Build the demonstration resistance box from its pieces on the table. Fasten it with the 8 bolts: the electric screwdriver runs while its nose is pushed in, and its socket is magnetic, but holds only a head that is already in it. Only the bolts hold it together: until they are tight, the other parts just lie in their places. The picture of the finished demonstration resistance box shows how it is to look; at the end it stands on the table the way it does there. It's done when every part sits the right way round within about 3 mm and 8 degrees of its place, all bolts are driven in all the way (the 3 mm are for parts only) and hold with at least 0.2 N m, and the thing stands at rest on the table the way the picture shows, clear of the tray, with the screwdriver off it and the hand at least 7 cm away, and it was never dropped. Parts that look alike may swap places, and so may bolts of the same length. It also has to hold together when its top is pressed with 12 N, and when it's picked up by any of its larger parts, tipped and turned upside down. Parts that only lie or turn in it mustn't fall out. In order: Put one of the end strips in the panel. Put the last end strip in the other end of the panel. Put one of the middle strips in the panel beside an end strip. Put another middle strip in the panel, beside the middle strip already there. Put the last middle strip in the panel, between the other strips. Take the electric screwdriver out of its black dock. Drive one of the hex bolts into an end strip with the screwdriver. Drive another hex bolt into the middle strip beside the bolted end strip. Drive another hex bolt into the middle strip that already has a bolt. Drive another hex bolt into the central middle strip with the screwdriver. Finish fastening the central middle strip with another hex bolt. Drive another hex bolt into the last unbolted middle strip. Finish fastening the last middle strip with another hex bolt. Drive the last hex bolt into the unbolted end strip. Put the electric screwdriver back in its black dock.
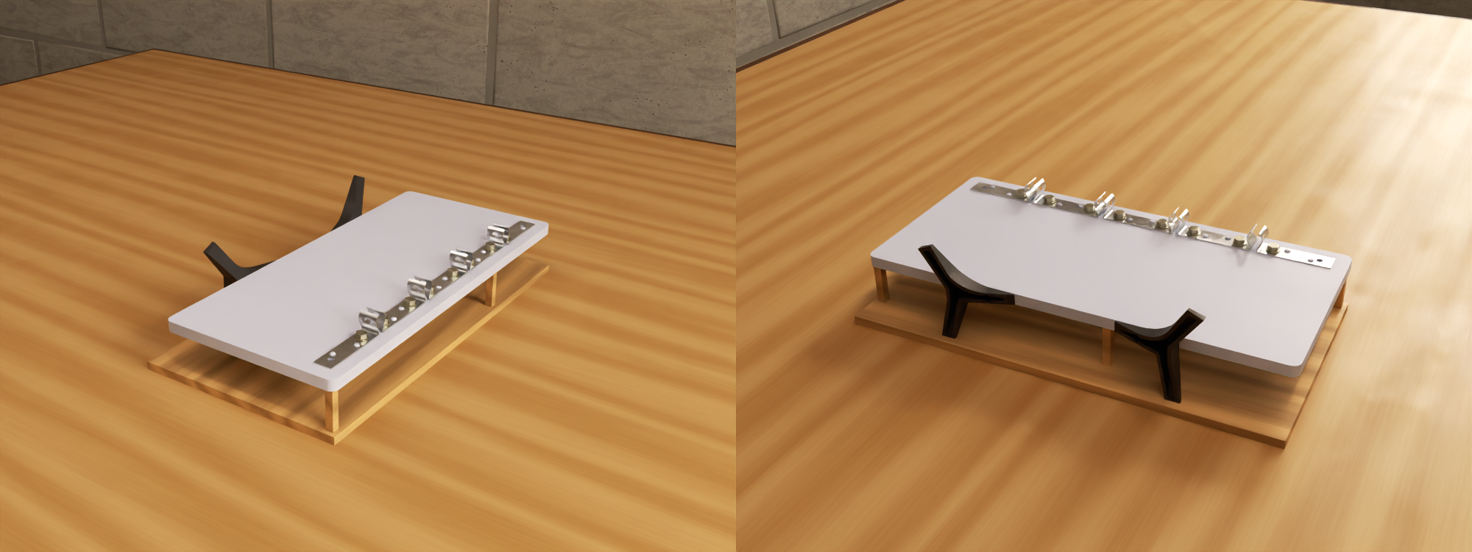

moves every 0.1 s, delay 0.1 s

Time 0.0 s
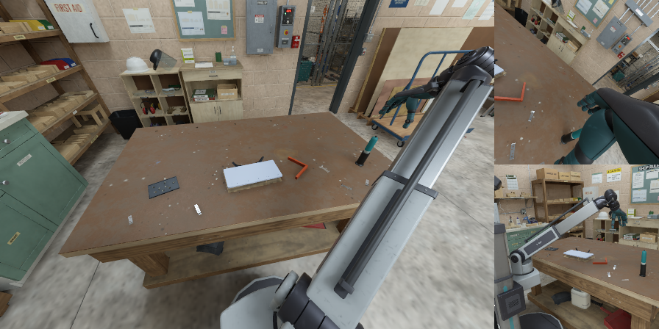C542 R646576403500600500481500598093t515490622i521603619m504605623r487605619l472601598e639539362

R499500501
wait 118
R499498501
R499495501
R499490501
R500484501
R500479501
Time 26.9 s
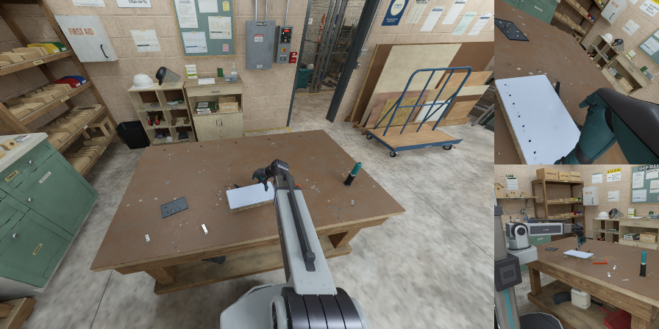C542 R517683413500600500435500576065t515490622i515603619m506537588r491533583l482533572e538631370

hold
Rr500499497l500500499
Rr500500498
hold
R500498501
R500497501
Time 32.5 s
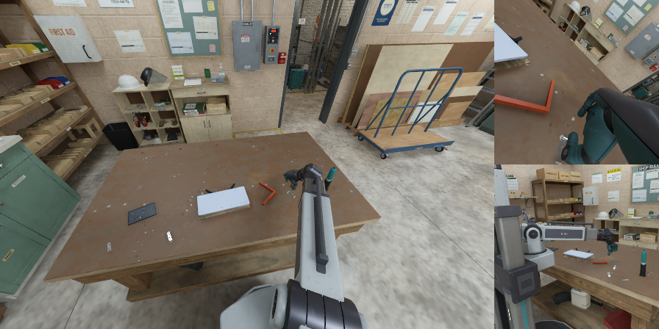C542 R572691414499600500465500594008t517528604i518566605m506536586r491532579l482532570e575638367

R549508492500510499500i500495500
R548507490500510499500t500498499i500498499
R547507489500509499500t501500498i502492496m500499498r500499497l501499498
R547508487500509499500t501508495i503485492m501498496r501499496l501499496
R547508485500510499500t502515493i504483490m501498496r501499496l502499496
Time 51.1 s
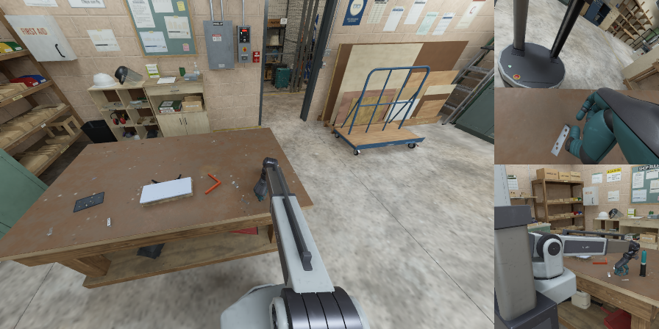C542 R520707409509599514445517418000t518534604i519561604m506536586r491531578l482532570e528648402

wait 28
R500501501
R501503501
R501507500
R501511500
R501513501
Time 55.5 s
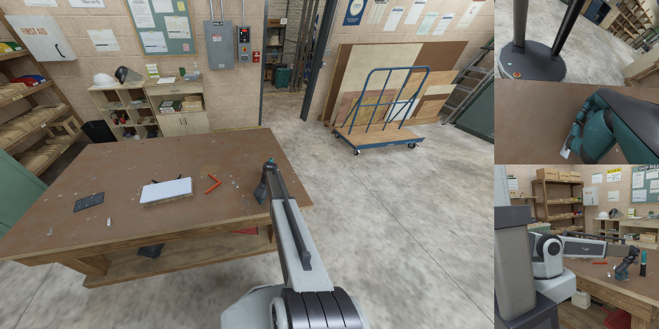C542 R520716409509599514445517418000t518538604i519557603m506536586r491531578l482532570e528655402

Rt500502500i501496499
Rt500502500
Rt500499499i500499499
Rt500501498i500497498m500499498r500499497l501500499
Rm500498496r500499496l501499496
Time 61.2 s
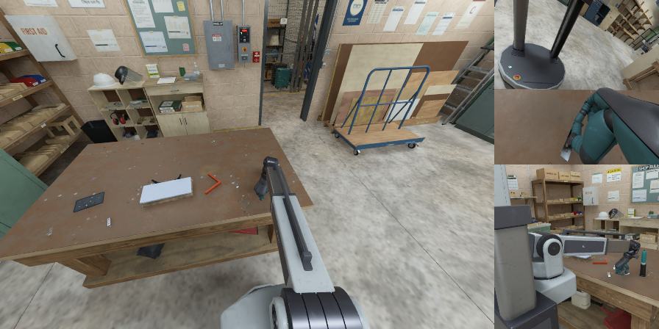C542 R520702409509599514445517418000t517540603i520552602m507533573r492529567l484531559e528643402

R500469500
R500474500t501503499
R500482500
R501490501
hold
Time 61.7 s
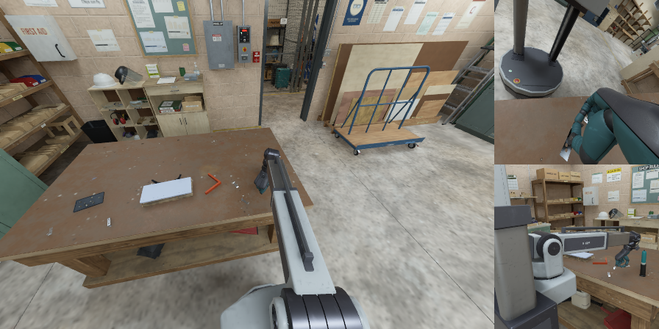C542 R520690409509599514445517418000t518540604i520552602m507533573r492529567l484531559e528633402

hold
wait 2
R500500500
Rt500504498
hold
B503500500
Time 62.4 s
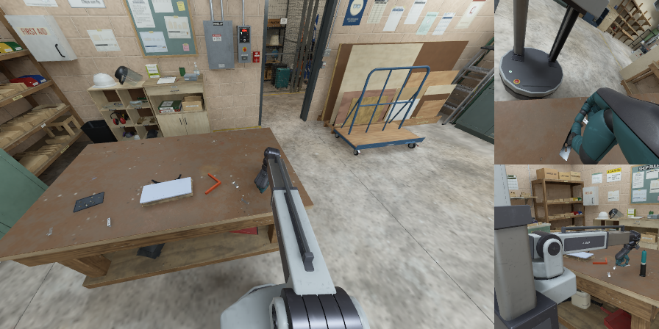C542 R520689409509599514445517418000t518540604i520552602m507533573r492529567l484531559e528633402

B514500500
B526500500
B531500500
B526500500
B513500500
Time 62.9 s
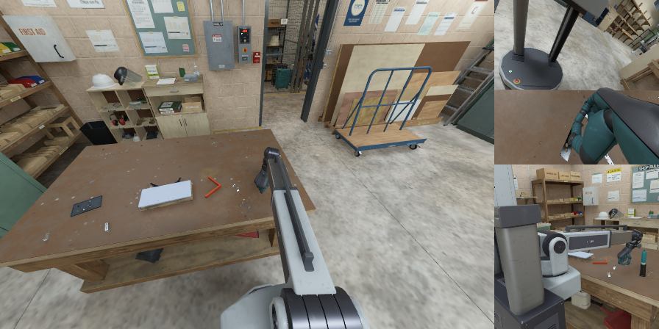C542 R526693412509599514444517419000t517540604i520552602m507533573r492529567l484531559e534636405

hold
hold
hold
hold
hold
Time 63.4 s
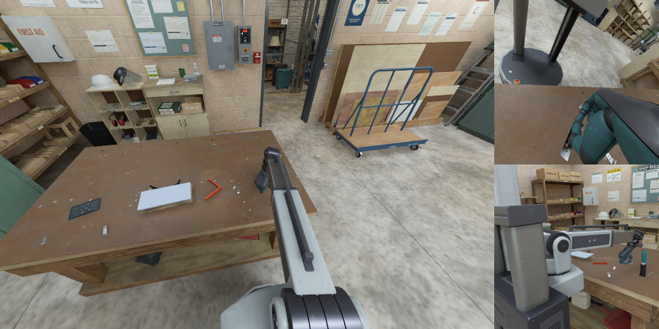C541 R525689411509599514444517419000t517540604i520552602m507533573r492529567l484531559e533632404

hold
hold
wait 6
R500500501
R496500503501501500500
R491501506502502500500
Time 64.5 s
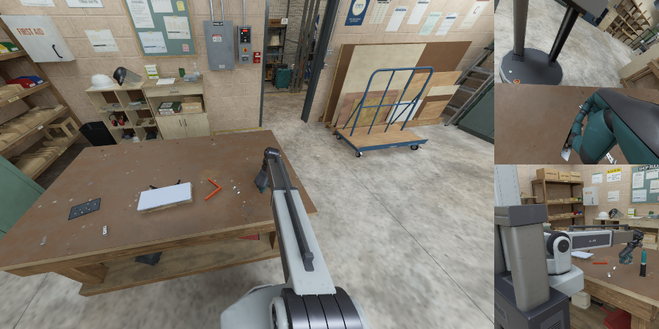C541 R524689411509598515444517419000t517540604i520552602m507533573r492529567l484531559e533632403

R482502511503503501500
R473503516505505502500
R465503519507506502500
R459503521508507503500
R456503521507508504500
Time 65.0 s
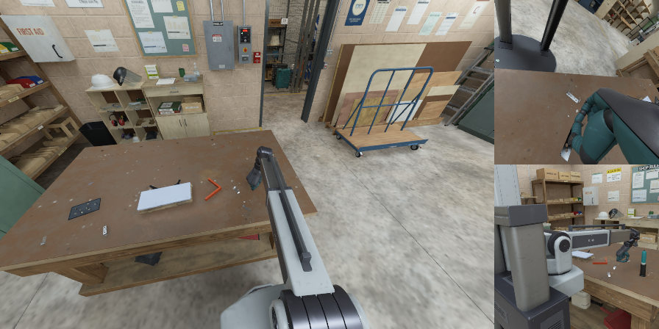C541 R509690420509597523436523427000t517540604i520552602m507533573r492529567l484531559e522632406

R455503520506509504500
R454503517506509505500
R452503515505508505500
R453503512504508505500
R453503511503508506500
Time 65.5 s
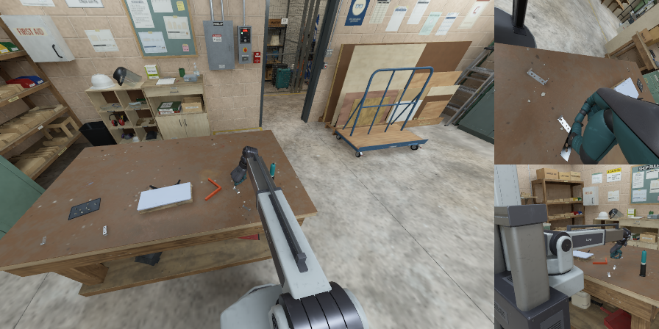C541 R481692429506595531423524441000t517540604i520552602m507533573r492529567l484531559e505634409

R452503508502508507500
R451503505501508507500
R451503502500507506500
R451503499499507506500
R451503496497507506500
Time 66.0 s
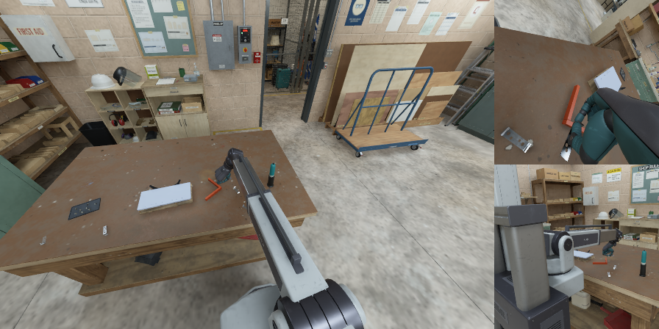C541 R457694431501595530414516451000t517540604i520552602m507533573r492529567l484531559e487637409

R452502493496506506500
R453503490495506506500
R453503487494505506500
R453503484494504506500
R454502482493504505500
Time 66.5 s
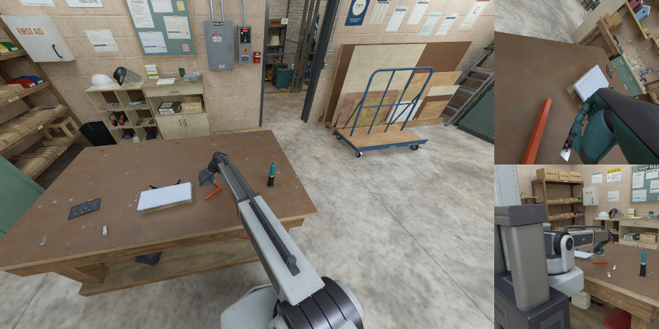C541 R429696424494598520408502460000t517540604i520552602m507533573r492529567l484531559e469641407

R456502480492504504500
R457502479491504504500
R458502478490503504500
R460502477490502503500
R464502478491502503500
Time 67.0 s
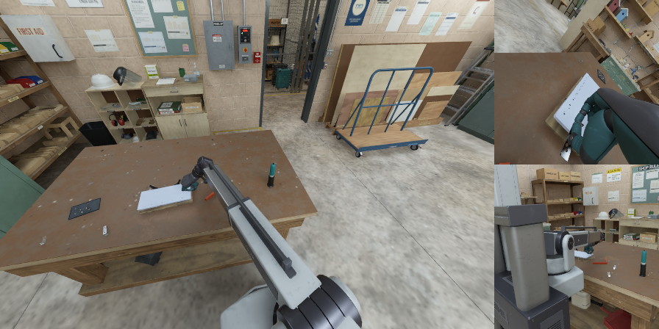C541 R406697412490599503406491466000t517540604i520552602m507533573r492529567l484531559e451645403

R470502480492502502500
R480501486494501502500t501503498
R488500491497501501500
R495500496
R499500499499500501500
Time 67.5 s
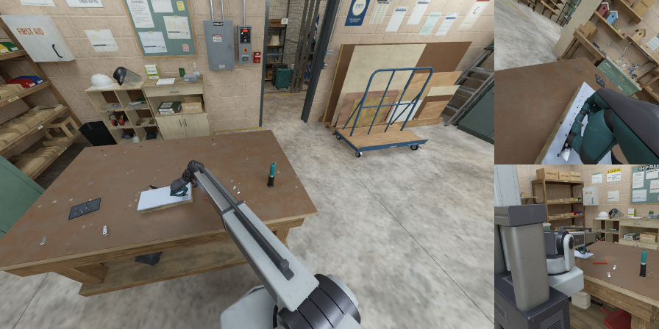C541 R397697405488599497406488469000t518540603i520552602m507533573r492529567l484531559e442647399

hold
R501499501
hold
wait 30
R501501501
R501503501
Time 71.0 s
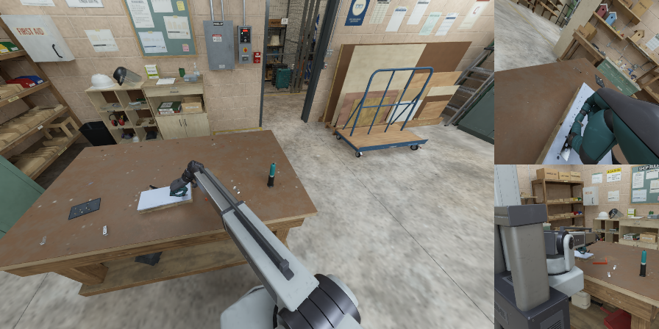C541 R397698406487599496406487469000t518540603i520552602m507533573r492529567l484531559e443647400

R502506502
R502509501
R501510501
R501509501
R501506501
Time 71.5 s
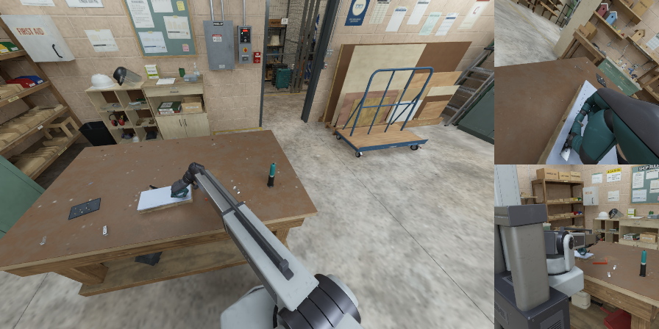C541 R398703406487599496406487469000t518540603i520552602m507533573r492529567l484531559e443651400

R501504501
R500502500
R500501500
R500501500
Rt500503499
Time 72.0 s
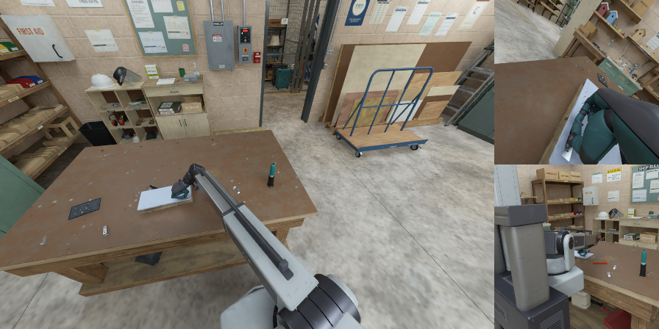C541 R397704406487599496406487469000t518540603i520552602m507533573r492529567l484531559e443652400

R501500500i501496498
R502500500
hold
hold
R501500501
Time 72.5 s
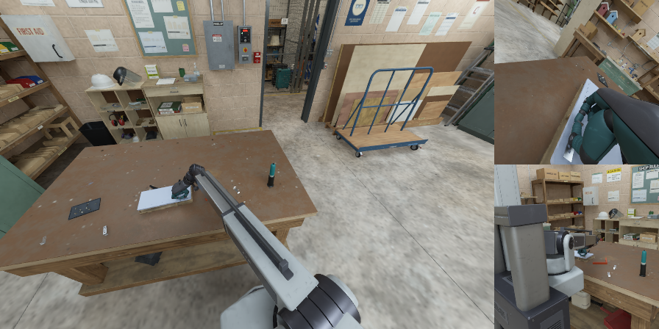C541 R398704406487599496406487469000t517540603i520552603m507533573r492529567l484531559e443653400

hold
R500500501
R499501501
hold
R500500500
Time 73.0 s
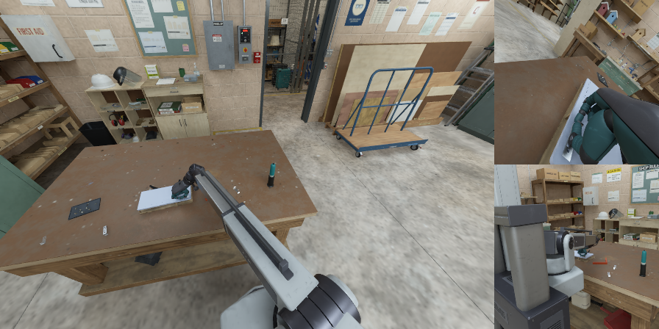C541 R397704406487599496406487469000t517540603i520552603m507533573r492529567l484531559e443653400

hold
R501500499i500497497
hold
R502501500
R501501501
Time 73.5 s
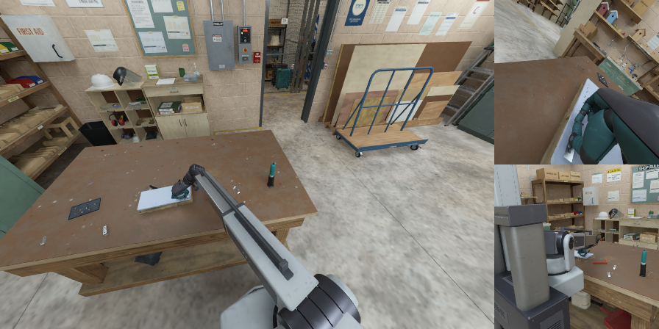C541 R398704406487599496406487469000t517541603i520552602m507533573r492529567l484531559e443653400

hold
R500501502
Rt501502500
hold
R499501501
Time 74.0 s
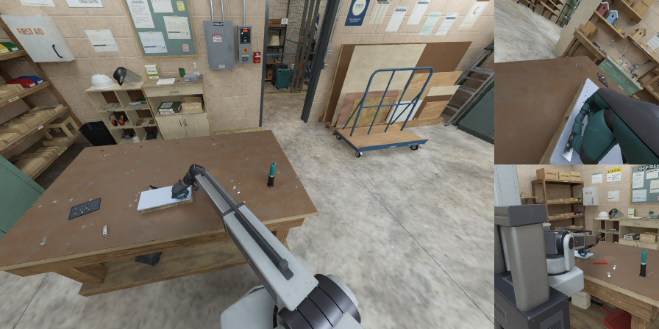C541 R397704406488599496406487469000t518541603i520552602m507533573r492529567l484531559e443653400

R499501500
R500501500500500500500
hold
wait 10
Rt500501500i500499499r500500499l500501500
Rt500499500i500501500r500500501l501500500
